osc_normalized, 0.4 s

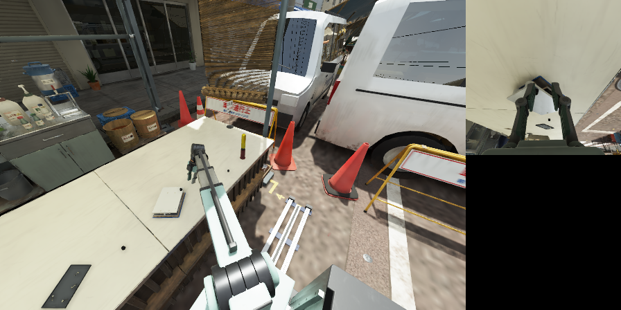R 637 -301 99, 10 34 -94, -100 5 -9, 30. Base. Head -54 39. Camera 5 101 871, 46 -63 -63, -81 -59 0

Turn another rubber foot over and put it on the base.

[-0.199, -0.455, -0.063, 0.505, -0.088, -0.281, 0.37, 0.000, 0.000, 0.000, 0.000, 0.000]
